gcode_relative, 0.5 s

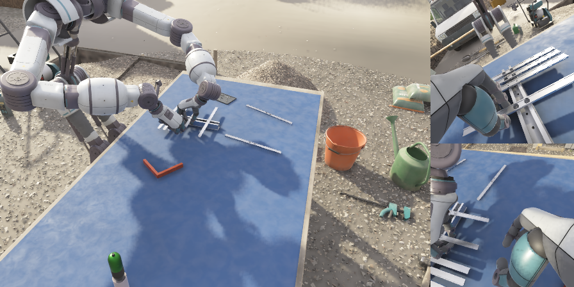R 657 -267 120, -34 45 -83, 93 1 -37, 13, tips 24 34 134, 26 82 135, 9 54 92. L 664 -76 41, -5 6 -100, 100 5 -5, 10, tips 21 -40 153, 34 -71 155, 9 -72 154. Base. Camera 1241 -1423 968, -24 77 -59, 95 31 2

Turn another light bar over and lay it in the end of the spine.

T1 G91 G1 X0.0 Y0.0 Z0.0 A0.0 B0.0 C0.0 S13.5
T2 G91 G1 X0.0 Y0.0 Z0.0 A0.0 B0.0 C0.0 S17.2
T2 M100 (thumb) -0.9 9.1 1.2
T2 M100 (index) 0.7 -7.6 1.2
T2 M100 (middle) 0.1 -6.6 1.0
